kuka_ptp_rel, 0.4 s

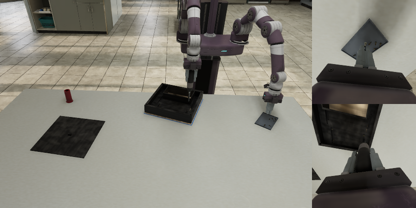R joints -2 12 53 68 0 47 0, 475 -173 256, 0 0 -100, -4 100 0, 35. L joints 17 49 46 56 6 23 -26, 502 317 61, 11 -1 -99, 5 100 0, 2. Torso joints 788. Base. Camera 1650 -311 877, -82 -4 -56, -6 100 0

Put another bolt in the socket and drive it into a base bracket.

R: PTP_REL {A1 -1.06, A2 -1.01, A3 1.16, A4 1.20, A5 5.30, A6 -2.57, A7 2.73}
R: GRIP(24.9)
L: PTP_REL {A1 -0.86, A2 0.60, A3 0.09, A4 -0.22, A5 10.38, A6 2.42, A7 2.18}
L: GRIP(0.5)
